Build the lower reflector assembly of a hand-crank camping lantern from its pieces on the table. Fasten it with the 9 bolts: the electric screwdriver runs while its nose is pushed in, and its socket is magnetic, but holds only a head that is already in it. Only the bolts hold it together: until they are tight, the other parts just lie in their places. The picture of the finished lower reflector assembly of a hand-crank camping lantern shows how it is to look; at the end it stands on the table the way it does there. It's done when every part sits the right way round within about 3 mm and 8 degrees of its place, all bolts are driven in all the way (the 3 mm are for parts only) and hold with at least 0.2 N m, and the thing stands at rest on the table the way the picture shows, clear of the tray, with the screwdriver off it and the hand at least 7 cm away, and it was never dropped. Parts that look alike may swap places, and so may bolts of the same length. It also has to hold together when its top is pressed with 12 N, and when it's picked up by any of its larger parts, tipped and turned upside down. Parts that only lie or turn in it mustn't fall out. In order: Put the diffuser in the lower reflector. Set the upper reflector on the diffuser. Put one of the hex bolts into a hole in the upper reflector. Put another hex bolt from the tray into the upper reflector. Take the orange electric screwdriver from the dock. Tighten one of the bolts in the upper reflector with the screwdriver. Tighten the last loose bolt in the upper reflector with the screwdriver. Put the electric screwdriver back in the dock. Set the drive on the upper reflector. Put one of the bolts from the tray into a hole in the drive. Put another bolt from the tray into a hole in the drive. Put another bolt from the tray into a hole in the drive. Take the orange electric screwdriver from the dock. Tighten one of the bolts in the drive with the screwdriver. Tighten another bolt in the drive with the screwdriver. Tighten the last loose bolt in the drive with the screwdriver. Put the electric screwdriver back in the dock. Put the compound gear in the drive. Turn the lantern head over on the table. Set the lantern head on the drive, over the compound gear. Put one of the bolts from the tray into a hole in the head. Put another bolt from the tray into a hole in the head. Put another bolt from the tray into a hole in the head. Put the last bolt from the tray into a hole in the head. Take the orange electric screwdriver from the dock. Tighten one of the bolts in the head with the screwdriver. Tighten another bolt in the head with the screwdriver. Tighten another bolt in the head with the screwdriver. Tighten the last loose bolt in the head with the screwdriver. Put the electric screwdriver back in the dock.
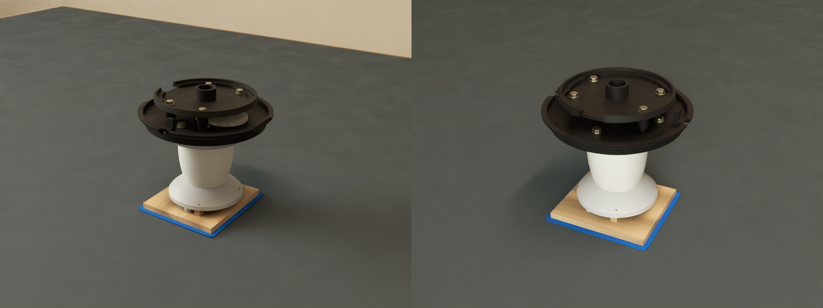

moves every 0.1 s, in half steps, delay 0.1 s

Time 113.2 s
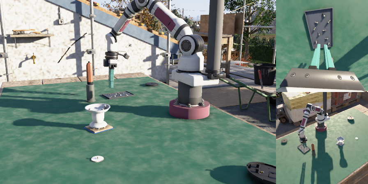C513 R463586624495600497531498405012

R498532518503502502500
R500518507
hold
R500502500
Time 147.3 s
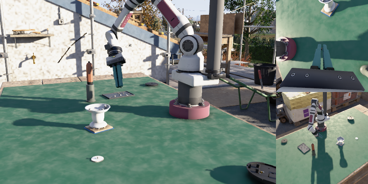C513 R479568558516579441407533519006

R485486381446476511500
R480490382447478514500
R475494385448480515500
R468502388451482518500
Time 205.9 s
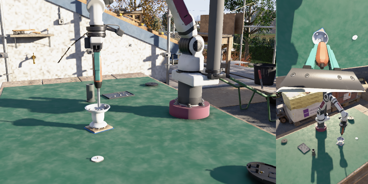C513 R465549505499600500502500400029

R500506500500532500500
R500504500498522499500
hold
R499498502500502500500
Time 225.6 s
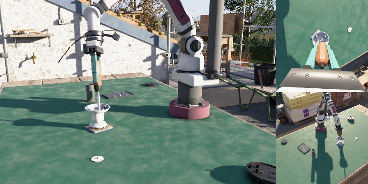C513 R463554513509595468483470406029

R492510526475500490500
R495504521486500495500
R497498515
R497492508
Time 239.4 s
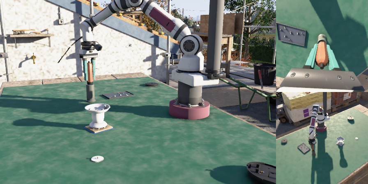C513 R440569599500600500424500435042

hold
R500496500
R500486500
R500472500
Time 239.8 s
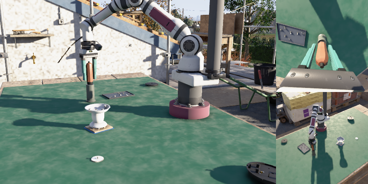C513 R440567599500600500424500436044

R500448500
R500428500
R500414500
R502410497500496500500
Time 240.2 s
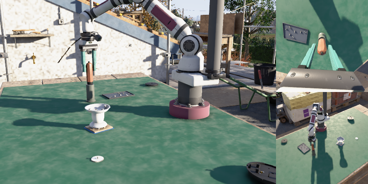C513 R440553599500600500424500435044

R504418483500490500500
R505430465501482498534
R508448440502472497500
R512466419502464497500
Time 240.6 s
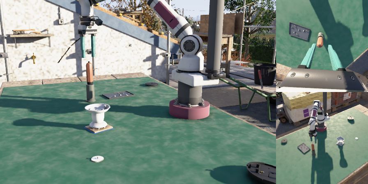C513 R441538591500600502433501426055

R517482405501462498500
R520492397499464497500
R524500395499466497500
R528504396499466497500
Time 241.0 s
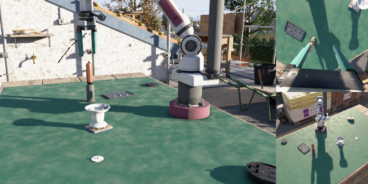C513 R445536570500600503454503411078

R530506397499466497500
R533508396501468498500
R534508397500470500500
R539510398498470499500
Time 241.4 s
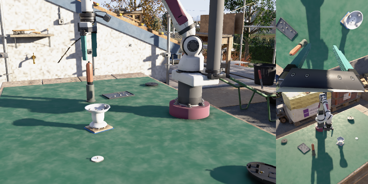C513 R452537549499600505476505403078

R542512400498470499500
R545512402499470497500
R547512404499470497500
R549512405498472499500
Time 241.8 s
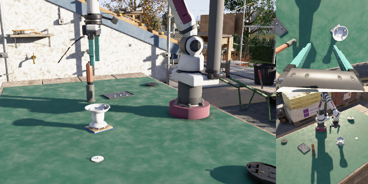C513 R461539528499600506498506400078

R551514404500472500500
R555514407500472500500
R557514406498472499500
R559514407498472499500
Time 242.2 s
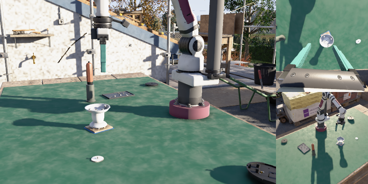C513 R472542508497600507518507402078

R562516409498472499500
R563516412498472499500
R566516414498474499500
R568516416498474499500
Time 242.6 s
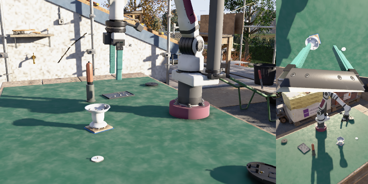C513 R485545490495600507538508408078

R571518418498472499500
R573520419498472499500
R574520420498472499500
R575520423498472499500
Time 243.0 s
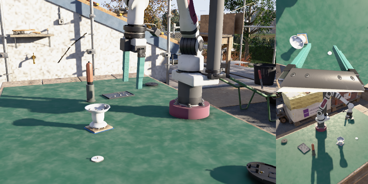C513 R500549473493600507555509417078

R578520425497474501500
R580520426497474501500
R580522429498472499500
R582524430498472499500
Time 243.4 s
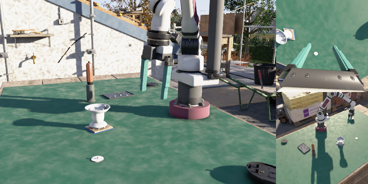C513 R517553458491599506570510430078

R585524433498472499500
R586526435498472499500
R586528438498472499500
R589528442498472499500
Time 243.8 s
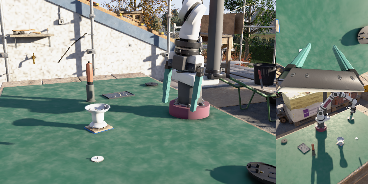C513 R535558444489599504583511445078

R592530444498470499500
R592532444500470500500
R591532449500470500500
R592534454498470499500
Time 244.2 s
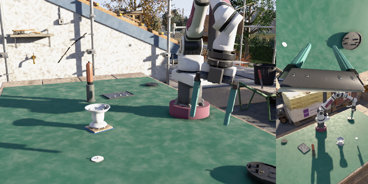C513 R553564433488599503593513464078

R594538455498468499500
R592542459500468500500
R589548462500468500500
R584556466500466500500
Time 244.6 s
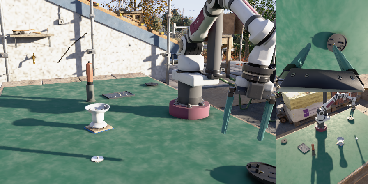C513 R573573425486599501598514487078

R571562471500468500500
R555562477498472499500
R536554483498480499500
R520542489498486499500
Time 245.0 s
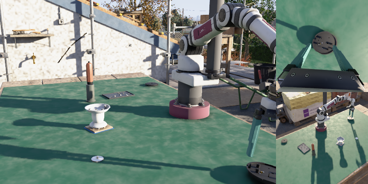C513 R584585420485599499599515506078

R506524495
R501510498
hold
R501502498500500500500
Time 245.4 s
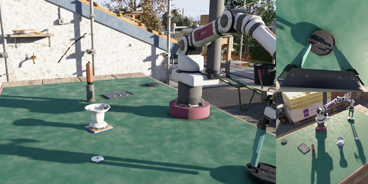C513 R585588419486599498599514509078

hold
hold
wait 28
R500502500
R500504500
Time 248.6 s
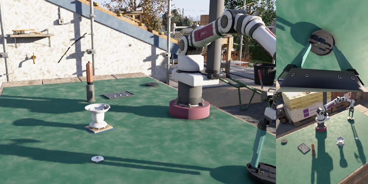C513 R585588419486599499599514509078

R497508501
R497510501
R498510499
R500506500
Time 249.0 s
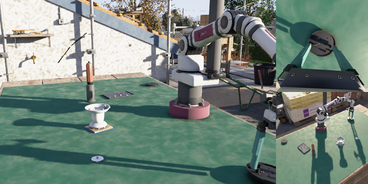C513 R585590419486599499599514509078

hold
R500500500
hold
R500500500500500500460
R500500500500500500460
R500500500500500500460
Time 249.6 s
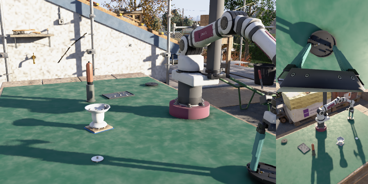C513 R585590419486599499599514509078

R500500500500500500460
R500500500500500500490
R500500500500500500490
R500500500500500500490
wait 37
R500496500
R499488502500502500500
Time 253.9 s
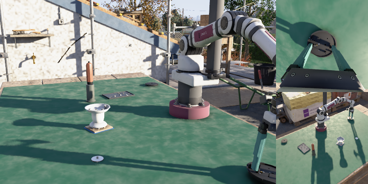C513 R585590419486599499599514509070

R490474508498508499500
R478458514498514499500
R459446528498524499500
R443442541498534499500
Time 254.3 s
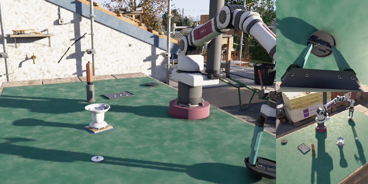C513 R582584421487599498599513502070

R431446554499538497500
R423454559499540497500
R416462561501540498500
R412468564501540498500
